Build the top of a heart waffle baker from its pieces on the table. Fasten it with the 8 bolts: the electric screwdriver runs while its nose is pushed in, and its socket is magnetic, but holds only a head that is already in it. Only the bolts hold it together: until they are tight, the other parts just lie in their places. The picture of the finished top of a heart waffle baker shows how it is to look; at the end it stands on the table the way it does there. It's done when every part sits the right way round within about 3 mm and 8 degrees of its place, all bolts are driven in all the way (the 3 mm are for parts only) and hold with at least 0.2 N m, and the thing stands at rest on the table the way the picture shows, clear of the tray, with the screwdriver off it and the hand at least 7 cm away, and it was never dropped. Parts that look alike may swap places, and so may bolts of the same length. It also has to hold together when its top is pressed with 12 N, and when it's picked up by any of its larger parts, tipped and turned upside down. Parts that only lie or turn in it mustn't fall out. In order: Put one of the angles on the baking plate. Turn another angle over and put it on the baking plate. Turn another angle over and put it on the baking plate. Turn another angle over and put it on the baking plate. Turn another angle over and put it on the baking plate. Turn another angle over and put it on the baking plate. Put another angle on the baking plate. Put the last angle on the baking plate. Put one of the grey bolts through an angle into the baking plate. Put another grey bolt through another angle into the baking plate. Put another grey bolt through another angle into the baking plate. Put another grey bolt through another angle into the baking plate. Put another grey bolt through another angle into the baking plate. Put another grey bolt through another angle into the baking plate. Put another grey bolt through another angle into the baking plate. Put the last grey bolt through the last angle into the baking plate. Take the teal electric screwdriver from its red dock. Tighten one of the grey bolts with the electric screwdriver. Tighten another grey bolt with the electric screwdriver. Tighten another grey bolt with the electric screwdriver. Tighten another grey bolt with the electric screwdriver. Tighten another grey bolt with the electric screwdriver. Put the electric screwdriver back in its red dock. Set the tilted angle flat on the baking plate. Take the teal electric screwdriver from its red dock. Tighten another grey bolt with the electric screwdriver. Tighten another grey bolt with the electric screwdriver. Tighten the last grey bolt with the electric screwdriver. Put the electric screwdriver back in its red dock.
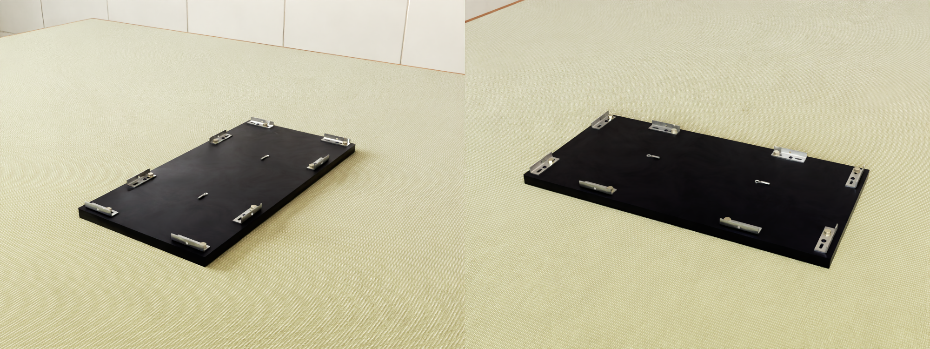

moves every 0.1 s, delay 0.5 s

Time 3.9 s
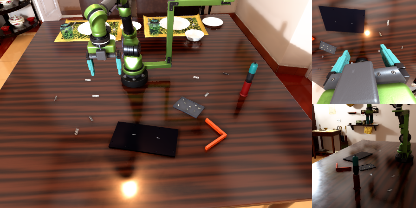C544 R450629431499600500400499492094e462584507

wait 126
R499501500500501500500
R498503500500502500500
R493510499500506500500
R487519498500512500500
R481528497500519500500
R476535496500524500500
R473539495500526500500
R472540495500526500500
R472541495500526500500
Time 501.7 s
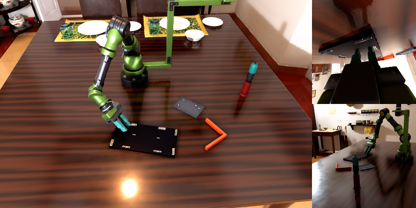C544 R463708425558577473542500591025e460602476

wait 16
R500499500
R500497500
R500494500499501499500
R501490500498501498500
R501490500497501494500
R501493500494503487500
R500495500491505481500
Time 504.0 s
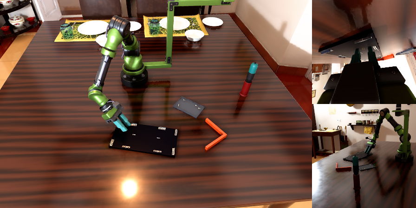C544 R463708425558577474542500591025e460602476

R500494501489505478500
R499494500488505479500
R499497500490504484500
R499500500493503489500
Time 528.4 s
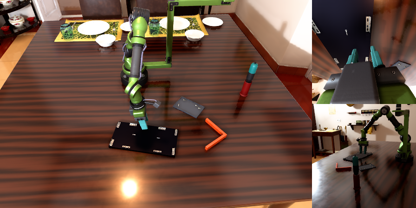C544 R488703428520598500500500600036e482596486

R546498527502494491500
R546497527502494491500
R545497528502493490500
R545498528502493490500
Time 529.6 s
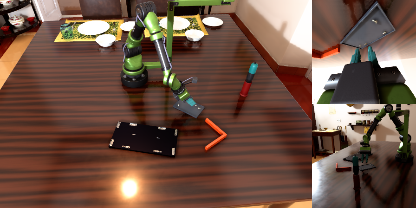C544 R549701465557580518471500596026e488593494

hold
hold
hold
hold
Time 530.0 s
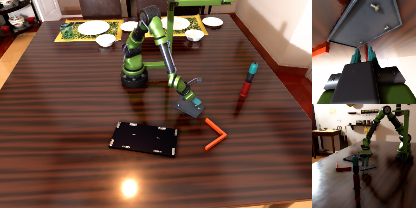C544 R556705469560577521468500595026e492597491

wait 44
R500500500500500500495
R500501500500501498500
R500501499501503496500
R499501499502505494495
R499501499502505494500
R499502498501505494500
R500502499501505494500
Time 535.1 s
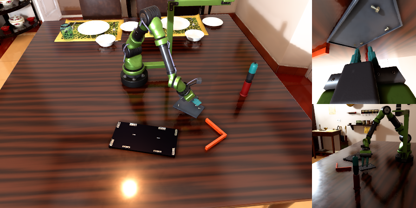C544 R556705469560577521468500595026e492597491

R499503499501504495500
R499504499501502497500
R500504500501501499503
R500503500
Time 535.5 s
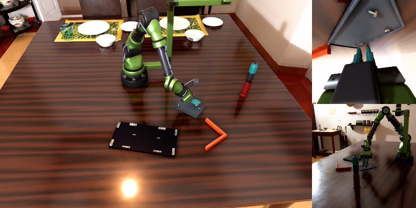C544 R556706469567572518474500596016e490598488

R500502500
R500502500
R500502500500500500495
R500502500
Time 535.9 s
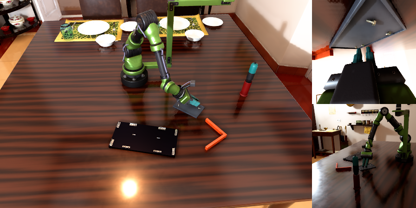C544 R555707468573566515479500598016e489600485

hold
R500501500500500500505
R500502500
R500503500
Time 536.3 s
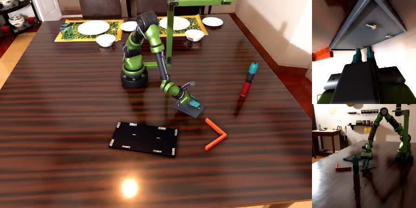C544 R555708468574566516480500598019e490600484

hold
R500502500
R500503500
hold
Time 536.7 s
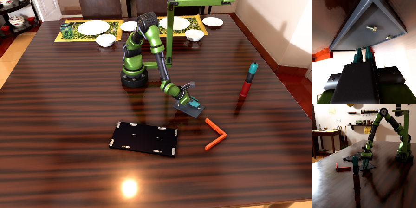C544 R555709468574566516480500598014e490601483

hold
hold
hold
hold
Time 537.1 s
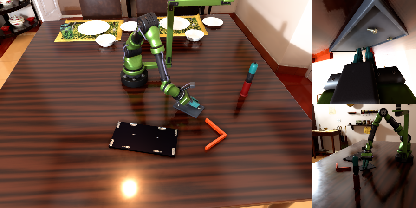C544 R555710468574566516480500598014e490601483

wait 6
Re497501497
hold
R499502500
R499501501
hold
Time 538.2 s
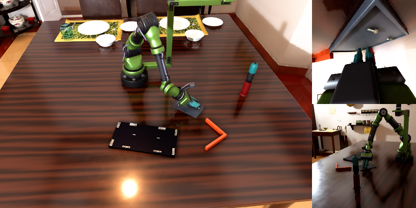C544 R556710468574565516480500598014e490601483

R500501500500500500496
hold
R500501500500500500496
R500501501500500501505
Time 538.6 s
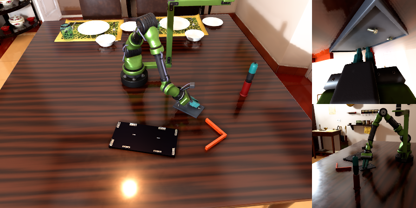C544 R555710468574566516480500598014e489601482

hold
R500501500500500500497
hold
R500501500500500500497
hold
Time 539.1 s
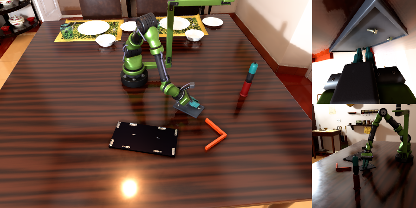C544 R555710468574565515480500598014e489601482

R500500500
hold
hold
hold
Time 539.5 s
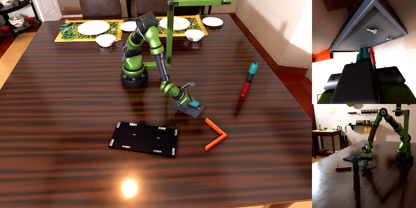C544 R555710468574566515480500598000e489601482

hold
hold
hold
hold
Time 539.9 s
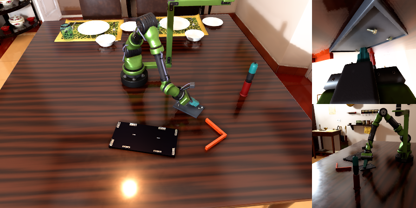C544 R555710468574566515480500598000e489601482

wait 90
R500498500
R500494500
R501490499500502499525
R502485497500505497500
R504484494501511493500
R507490490501519488500
R507496488500522486500
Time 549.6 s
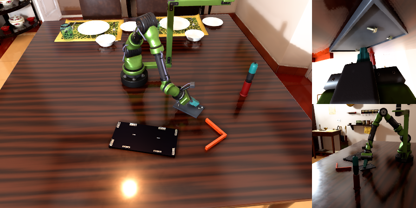C544 R555709468574566515480500598000e489601482

R505501490499520488500
R503504493499514492500
R501507495499507496500
R500506498
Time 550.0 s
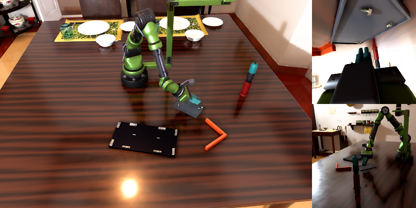C544 R557703467578561509489500599005e487598485

R500502500500501500500
hold
hold
hold
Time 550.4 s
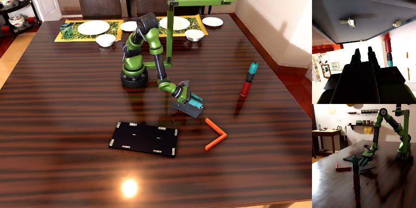C544 R559704463587546484518500598025e490602482

hold
hold
hold
hold
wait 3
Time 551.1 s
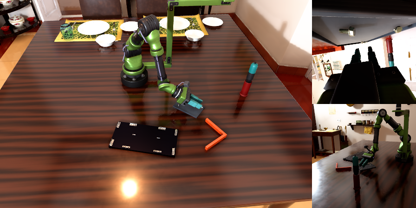C544 R559705462587546483519500598025e491603481

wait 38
R500501500500500500495
hold
R500502500
R500504500
R500504499500500500495
R500504499
R500504500
R500504500
hold
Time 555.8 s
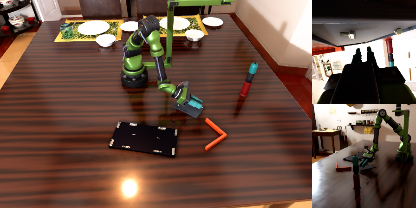C544 R559705462587546483519500598020e491604481

R500501500
R500501500500500500503
R500501500
R500501500
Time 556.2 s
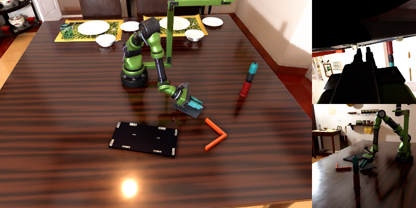C544 R559707462587546483519500598015e492605479

R500502500
R500502500500500500495
hold
R500501500
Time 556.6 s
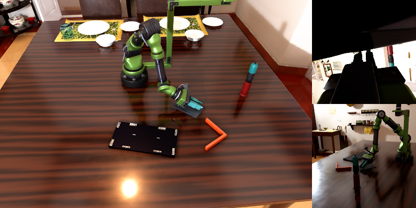C544 R559708462587546483519500598015e492606479

hold
R500502500
hold
R500501500
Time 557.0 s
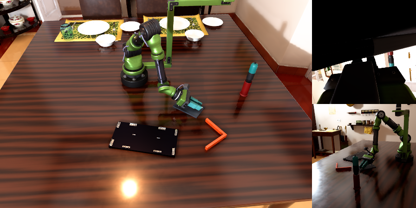C544 R559709462587546483519500598018e492606478

hold
R500502500
hold
hold
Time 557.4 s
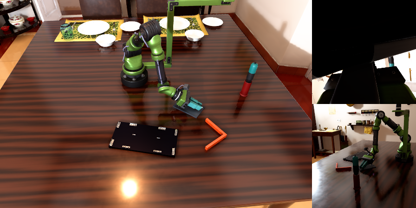C544 R559709462587546483519500598013e493607478

hold
hold
Re510500506
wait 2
R499501501
hold
R500501500500500500496
hold
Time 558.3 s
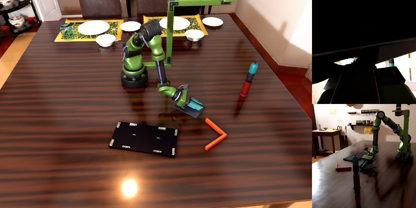C544 R559709462587545483519500598013e494607479

hold
hold
R500500501500500501497
hold
hold
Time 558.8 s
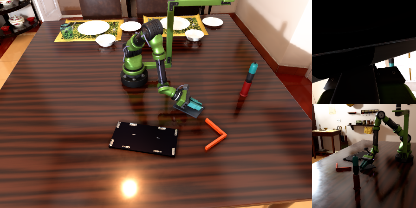C544 R559709462588545483519500598013e495607479

hold
hold
hold
hold
